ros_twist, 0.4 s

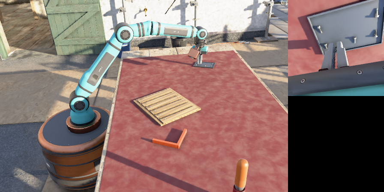R 971 199 31, 0 -1 -100, 92 -40 1, 6. Base. Camera 611 -1668 832, -4 87 -49, 100 0 -8

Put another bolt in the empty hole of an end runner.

twist: {linear: {x: -0.004, y: -0.004, z: -0.002}, angular: {x: 0.00, y: 0.00, z: 0.47}}
gripper: {position: 0.000}
cmd_vel: {linear: {x: 0.000, y: 0.000}, angular: {z: 0.000}}
